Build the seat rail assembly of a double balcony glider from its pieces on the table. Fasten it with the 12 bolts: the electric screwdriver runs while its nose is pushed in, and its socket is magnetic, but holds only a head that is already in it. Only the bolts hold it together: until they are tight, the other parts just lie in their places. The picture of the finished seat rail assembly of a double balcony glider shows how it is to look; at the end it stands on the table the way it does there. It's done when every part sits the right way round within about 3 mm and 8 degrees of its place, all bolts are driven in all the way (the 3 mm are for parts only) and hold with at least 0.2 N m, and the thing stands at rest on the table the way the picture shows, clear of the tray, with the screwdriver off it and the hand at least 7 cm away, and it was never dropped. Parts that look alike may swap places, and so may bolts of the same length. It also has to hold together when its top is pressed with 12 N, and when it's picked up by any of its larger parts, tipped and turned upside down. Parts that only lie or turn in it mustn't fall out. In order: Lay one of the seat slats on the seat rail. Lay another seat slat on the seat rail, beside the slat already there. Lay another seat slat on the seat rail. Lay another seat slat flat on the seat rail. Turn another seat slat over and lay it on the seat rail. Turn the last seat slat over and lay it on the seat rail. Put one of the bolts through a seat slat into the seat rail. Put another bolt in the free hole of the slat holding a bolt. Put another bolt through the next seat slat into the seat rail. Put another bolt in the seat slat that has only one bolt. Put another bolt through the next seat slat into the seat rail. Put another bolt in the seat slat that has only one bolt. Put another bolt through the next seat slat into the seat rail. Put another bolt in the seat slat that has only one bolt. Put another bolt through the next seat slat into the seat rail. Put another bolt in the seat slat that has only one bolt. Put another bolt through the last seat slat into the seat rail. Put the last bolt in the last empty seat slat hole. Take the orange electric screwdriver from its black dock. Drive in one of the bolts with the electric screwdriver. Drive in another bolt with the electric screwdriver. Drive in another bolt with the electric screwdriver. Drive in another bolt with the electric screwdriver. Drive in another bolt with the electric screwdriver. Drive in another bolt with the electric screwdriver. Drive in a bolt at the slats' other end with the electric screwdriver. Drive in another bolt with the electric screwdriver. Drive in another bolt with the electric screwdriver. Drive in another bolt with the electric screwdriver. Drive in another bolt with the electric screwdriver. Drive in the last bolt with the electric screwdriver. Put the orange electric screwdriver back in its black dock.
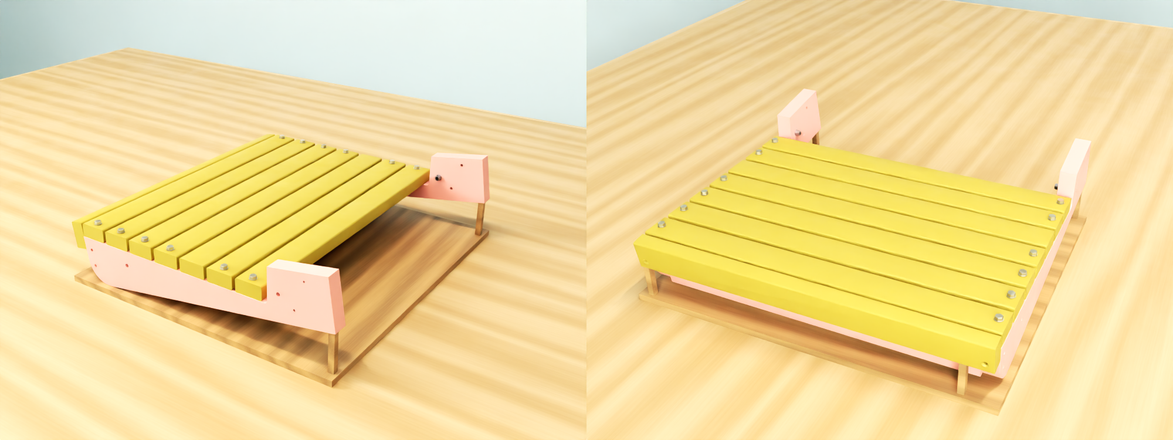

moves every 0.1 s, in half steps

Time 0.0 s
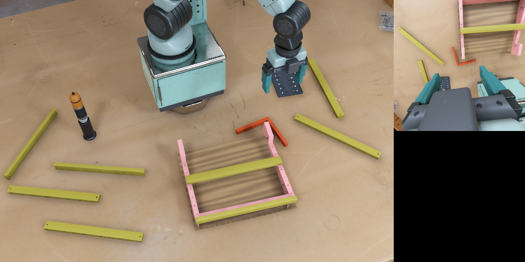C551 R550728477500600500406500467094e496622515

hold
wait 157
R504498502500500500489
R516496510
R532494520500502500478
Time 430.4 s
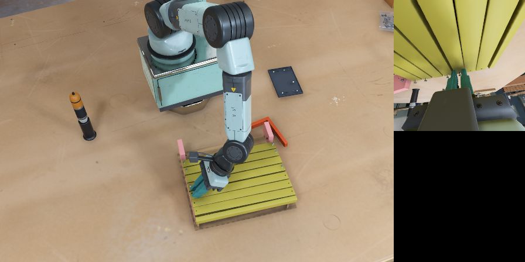C551 R484784421445583488522500402011e510664467

hold
hold
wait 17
R500500500500500500504
R504490502
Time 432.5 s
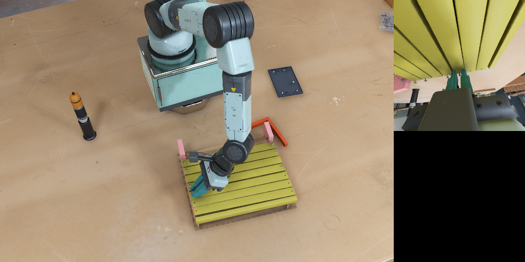C551 R484784421445583488522500402011e510664467

R508476504
R524466507504492499497
R540464511509484498500
R561468517513472497500
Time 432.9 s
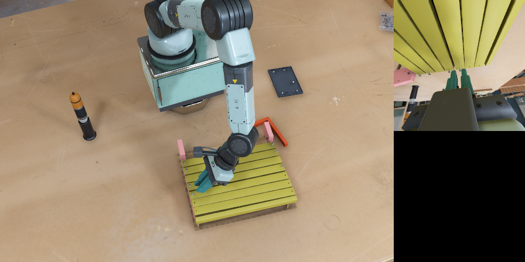C551 R489777423447584487527503404012e509658470

R578474526516462497500
R592480533520454496500
R599488538522452498500
R602492543522450498500
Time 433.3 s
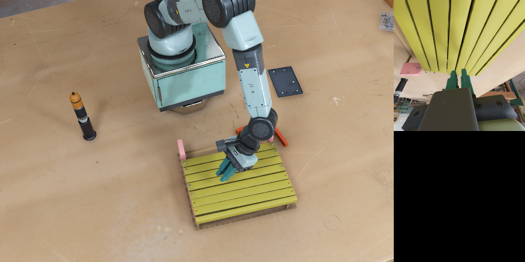C551 R507773429453587483556514418012e511653476

R599494548522448498500
R594498555522450498500
R589502561523450499500
R585500565523448499500
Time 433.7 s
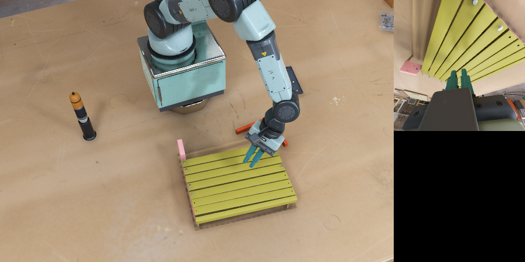C551 R528772441461590481582525448012e515652480

R582500568523448499500
R578500573521448501500
R575500578521446501500
R571504584521446501500
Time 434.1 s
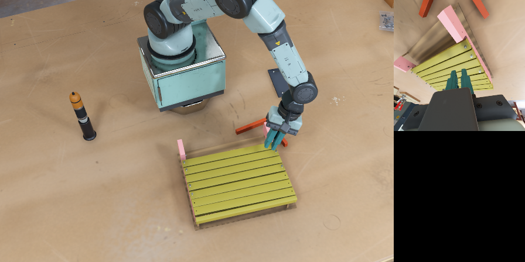C551 R544772457468593482594531488012e518652484

R568508586521448501500
R562506588521448503500
R557502591521446503500
R551504590520446502500
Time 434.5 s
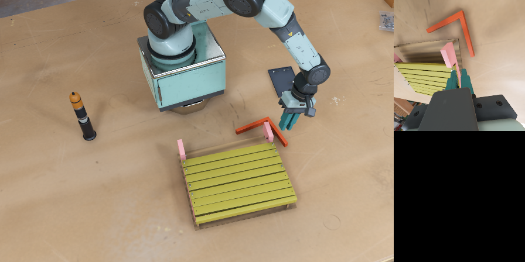C551 R558773476472595484590531530012e524653487

R546508594521446503500
R544508598519444505500
R543506602519444505500
R535508606519444505500
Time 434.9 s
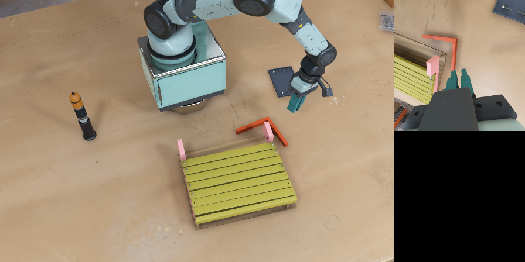C551 R567775497475596487569527568012e530657491

R527510605519446505500
R518514604519446505500
R513514604521444506500
R507516606521444506500
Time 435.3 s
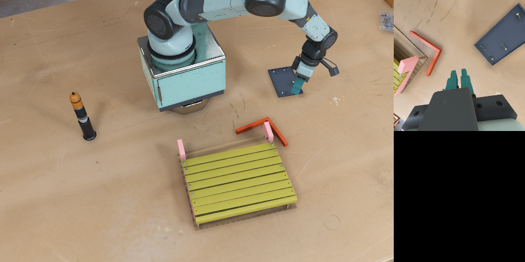C551 R572777519476597491534517593012e537662496

R506518604518446506500
R502524600516450507500
R495528592516454507500
R493534573514462504500
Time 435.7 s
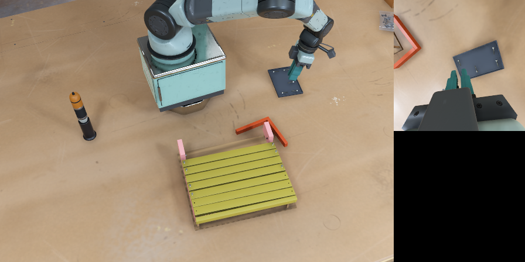C551 R572782541473596494496505600012e544670502

R491538549510474502500
R494534534507482502500
R500522518504490502500
R500512510
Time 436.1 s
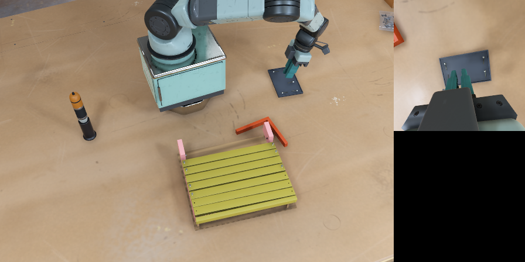C551 R570789549472596495481500598012e548677506

hold
hold
hold
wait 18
R506506501499500506500
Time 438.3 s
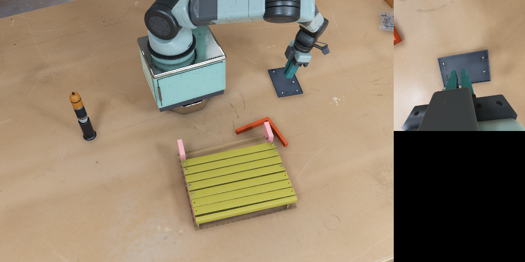C551 R570789549472596495481500598012e548677506

R514514501496500514500
R519522505495498519500
R521528506495498522500
R514528504497500518500
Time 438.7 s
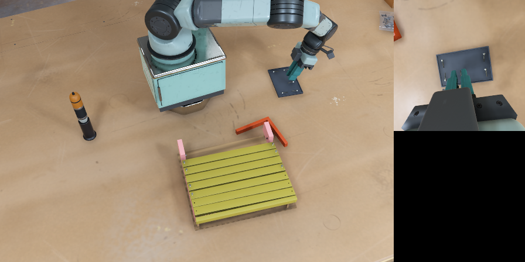C551 R574794550460592492480500598012e553687510

R507522502
R503514500
R500506500
hold
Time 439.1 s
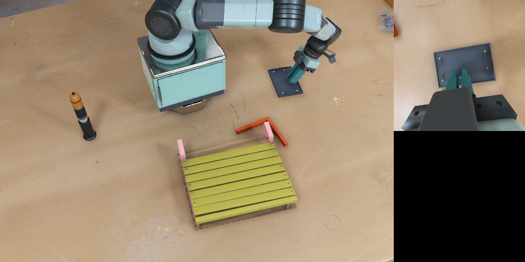C551 R575797550457590492481500598012e554692512

hold
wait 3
R500502500
R500506500
R500508500
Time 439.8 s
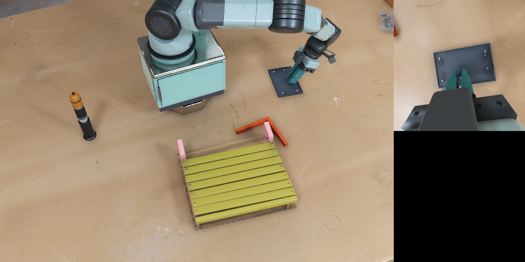C551 R575797550457590492481500598012e554692512

R500508500
R500508500
R500506500
R500504500
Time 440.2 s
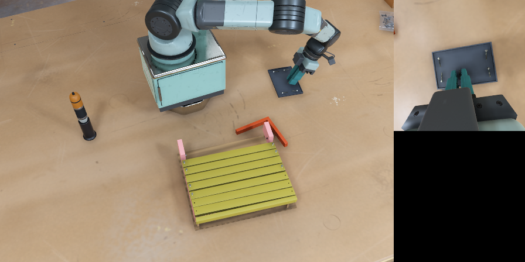C551 R575799550457590492481500598012e555693512

R500504500
R500504500
R500500500
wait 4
R500500500500500500497
hold
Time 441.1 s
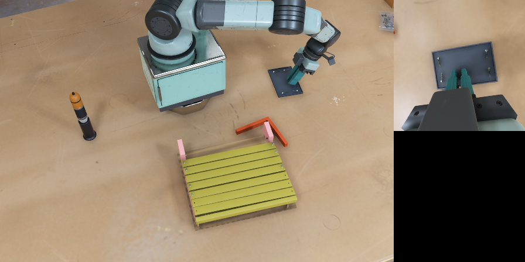C551 R575799550457590492481500598012e555693512

hold
R500500500500500500497
hold
hold
hold
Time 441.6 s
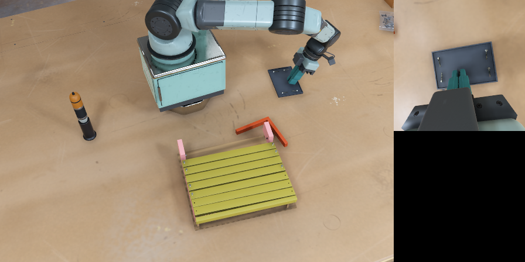C551 R575799550457590492481500598006e555693512

R500500500500500500497
hold
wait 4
R500494500
R498484501500504500500
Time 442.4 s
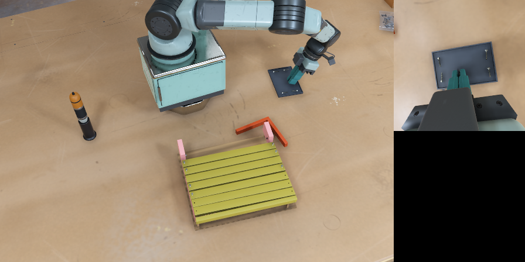C551 R575799550457590492481500598006e555693512

R497482503500518500500
R497490503500536500500
R497496505500556500500
R495498507500570500500
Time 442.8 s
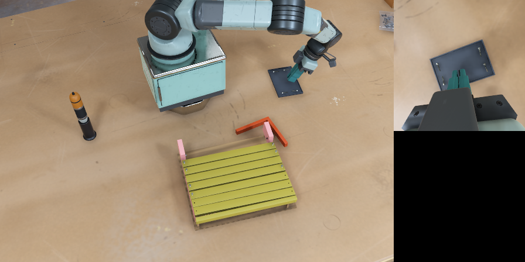C551 R574796551457590502506500600006e553691508

R495500507501576502500
R498500507501576502500
R501500507500578500500
R501500507500578500500e479472468
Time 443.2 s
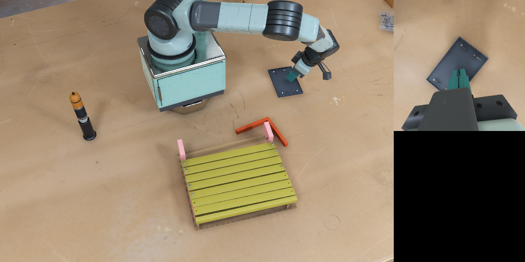C551 R574796552464590525559500581006e549688499

R501500504500578500500
R505500503502576499500
R506500501502574499500
R505498503500564500500
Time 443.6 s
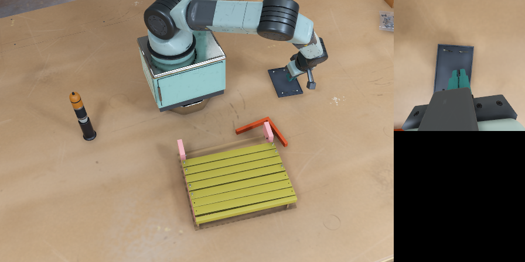C551 R574796553484590541593500537006e544681494

R504500502500548500500
R501504502500528500500
R500506500500514500500
hold
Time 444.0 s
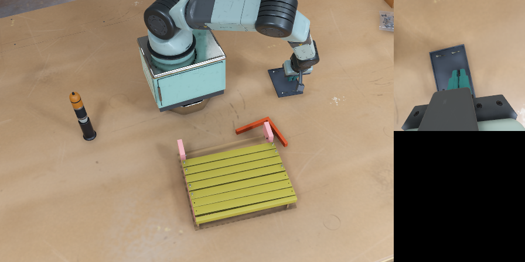C551 R575797553494590543599500513006e543678494

hold
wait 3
R502502499
R500506500
R500508500
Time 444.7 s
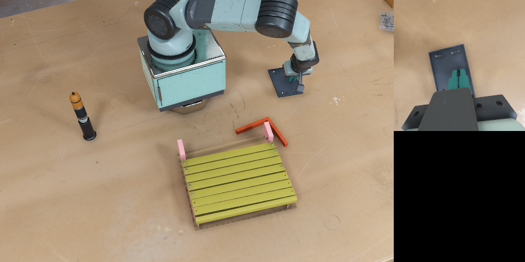C551 R575797553494590543599500513006e544679494

R500510500
R499508498
hold
R500500500500500500506
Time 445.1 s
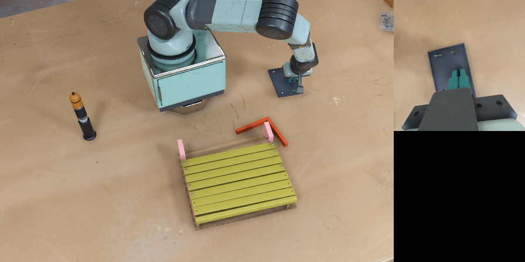C551 R575799553494590543599500513006e544680494

hold
hold
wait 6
Re497508490
hold
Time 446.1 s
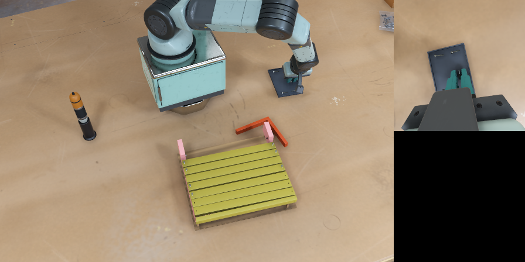C551 R575799553494590543599500513012e544681493

hold
hold
R500496500
R502482499
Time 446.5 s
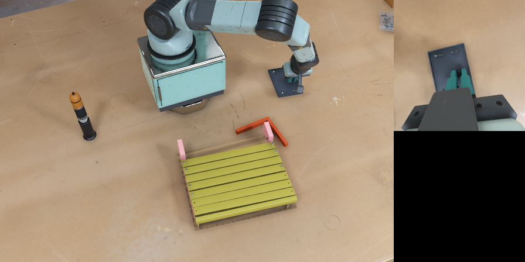C551 R575798553494590543599500513012e544681493

R502464499
R500450503497500500500
R499450508490500500500
R500464518480500498500
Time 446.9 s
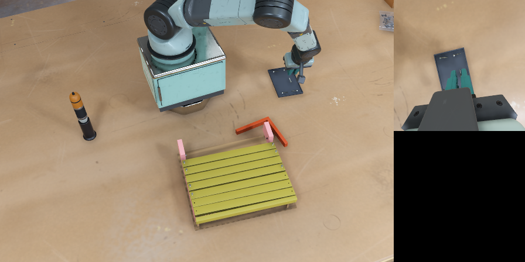C551 R575788554495592539599501513012e541672495

R499488524476500496500
R498504520482500497500
R498512510489500499500
R498510501494500499500
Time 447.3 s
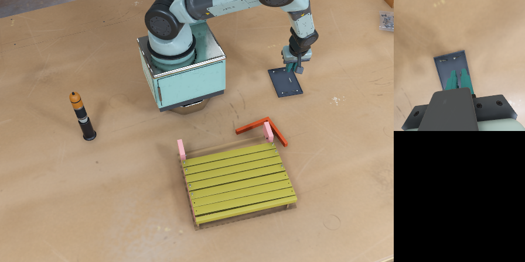C551 R575789558496596528599500513012e544665510

hold
hold
R500500500
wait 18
R500502497506500501500
R500504497513500503500
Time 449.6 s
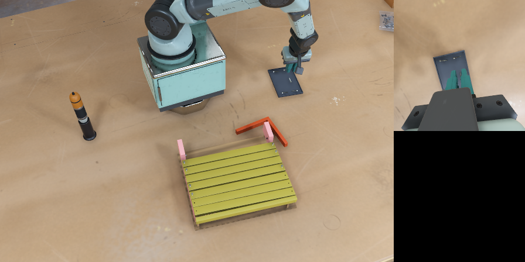C551 R575790557496595530599500512012e544665510

R501506494521500503500
R499506493528500503500
R500508490532500505500
R501508492534500503500
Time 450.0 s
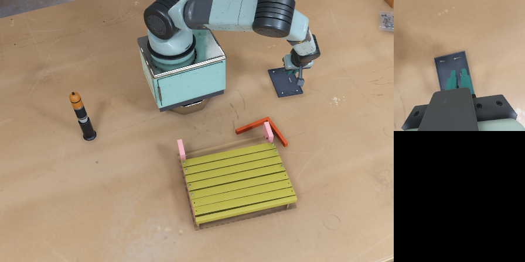C551 R575791556493587549599501513012e541677491

R501506492534500503500
R501506489534500503500
R501504492532500505500
R501504492529500504500
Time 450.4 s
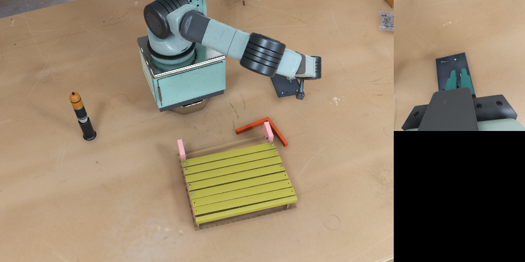C551 R575792554491573568599500513012e534695474

R502508493524500504500
R501512494518500503500
R499514496511500501500
R499516498
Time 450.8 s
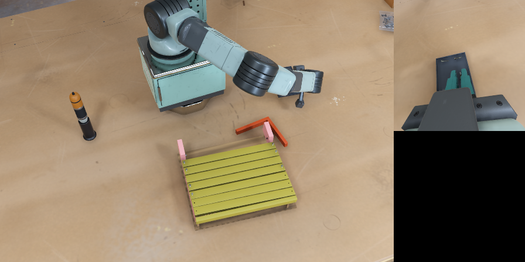C551 R575795553490564576599500513012e529707469

hold
hold
hold
R500502500
Re495510497
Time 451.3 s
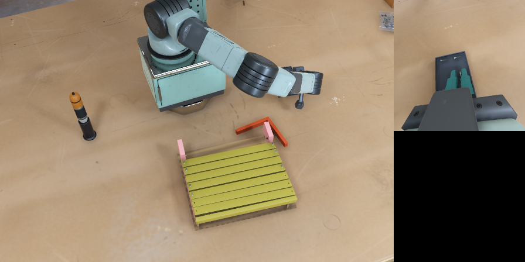C551 R575796553490564576599500513012e529708469

hold
hold
R500502500
R500506500
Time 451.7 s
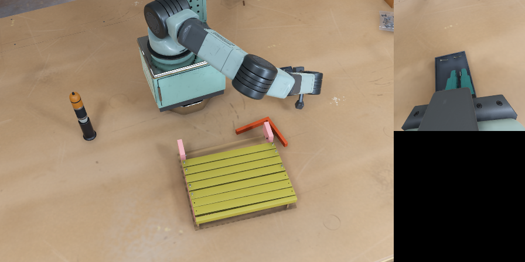C551 R575796553490564576599500513012e529710468

R500508500
R500508500
R500506500
R500506500
